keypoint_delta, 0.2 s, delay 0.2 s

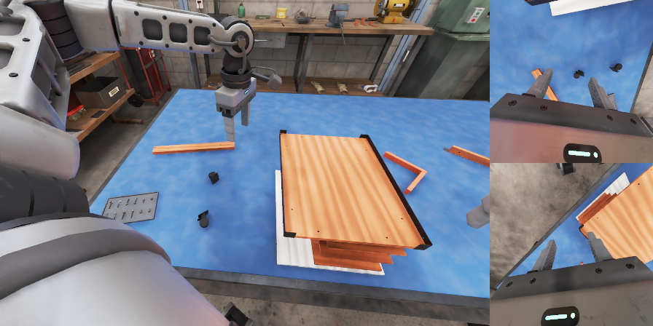R 315 214 101, -1 100 1, -82 -1 58, 60. L -18 300 431, 0 100 0, -46 0 -89, 69. Base. Head 36 45. Camera 1256, 0 71 71, 100 0 0

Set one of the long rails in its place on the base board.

R500500500500500500500501500 L460572528539500497462500501 B500500500
